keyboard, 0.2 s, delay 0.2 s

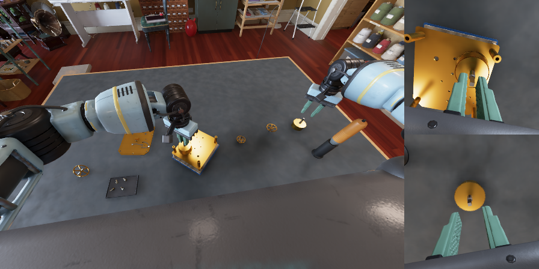R 493 487 469, 0 100 0, -82 0 58, 32. L -72 485 310, 1 100 0, -84 1 53, 14. Camera 593, 0 82 57, 100 0 0

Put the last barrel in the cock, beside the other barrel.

L> a1 r16 s1
